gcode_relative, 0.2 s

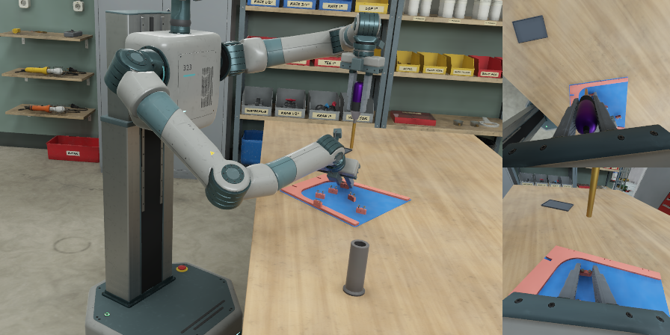R 548 249 24, -7 78 -62, 100 9 0, 28. L 532 311 259, -1 0 -100, 100 -6 -1, 34. Base. Camera 1167 -1331 632, -50 80 -33, 84 54 6

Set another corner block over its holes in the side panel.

T1 G91 G1 X0.4 Y0.3 Z12.6 A0.0 B0.0 C0.0 S0.2
T2 G91 G1 X0.0 Y0.0 Z0.0 A0.0 B0.0 C0.0 S0.0
